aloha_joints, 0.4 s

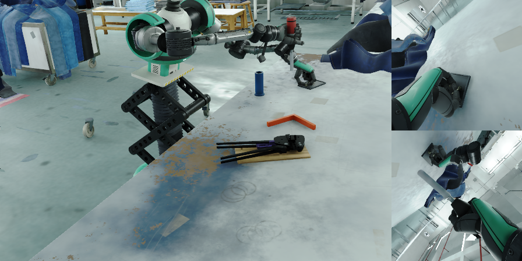R joints 108 32 -97 92 50 -8 -49, 677 67 284, 95 29 -9, -30 94 -17, 0, tips 37 64 103, 19 34 74, 5 33 74, -9 29 71, -21 27 69. L joints 42 37 -31 96 17 -78 51, 617 268 -2, 3 1 -100, -93 -37 -3, 0, tips 18 -40 104, 19 -55 106, 7 -44 63, -10 -41 57, -21 -41 51. Torso joints 179. Base. Camera 1188 -1606 720, -49 75 -43, 86 51 -9
[0.741, 0.639, -0.549, 1.673, 0.291, -1.360, 0.885, 0.00, 0.018, -0.040, 0.104, 0.019, -0.055, 0.106, 0.007, -0.044, 0.063, -0.010, -0.041, 0.057, -0.021, -0.041, 0.051, 1.890, 0.563, -1.698, 1.612, 0.873, -0.137, -0.853, 0.00, 0.037, 0.064, 0.103, 0.019, 0.034, 0.074, 0.005, 0.033, 0.074, -0.009, 0.029, 0.071, -0.021, 0.027, 0.069, 0.179, 0.000, 0.000, 0.000]

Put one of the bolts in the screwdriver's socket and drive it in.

[0.774, 0.643, -0.523, 1.716, 0.312, -1.435, 0.860, 0.00, 0.019, -0.045, 0.102, 0.020, -0.049, 0.103, 0.007, -0.044, 0.063, -0.010, -0.043, 0.056, -0.021, -0.041, 0.051, 1.902, 0.562, -1.709, 1.614, 0.885, -0.137, -0.851, 0.00, 0.033, 0.074, 0.096, 0.020, 0.044, 0.051, 0.004, 0.041, 0.051, -0.010, 0.040, 0.047, -0.023, 0.040, 0.046, 0.179, 0.000, 0.000, 0.000]
